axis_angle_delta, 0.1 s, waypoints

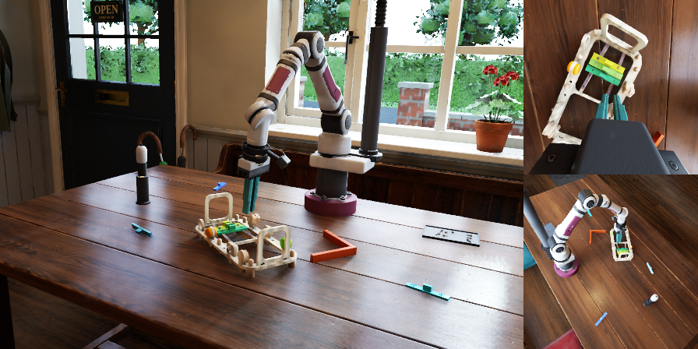R 405 -75 99, -8 -14 -99, -99 15 6, 9. Camera 1375 488 471, -85 -46 -24, -49 87 3

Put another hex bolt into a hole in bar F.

position: -0.7 2.1 0.0; rotation: -0.19 0.23 0.95 13.5; gripper: 1.0
